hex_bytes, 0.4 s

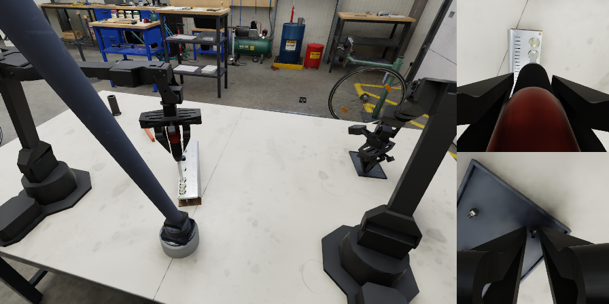R 503 553 631, -2 100 2, -87 -1 -50, 11. L -140 376 514, 1 100 -1, -99 1 -14, 34. Camera 571, 0 60 80, 100 -1 0

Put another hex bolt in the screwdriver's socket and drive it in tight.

79C8058088297F3970D45800800800800800800A4A
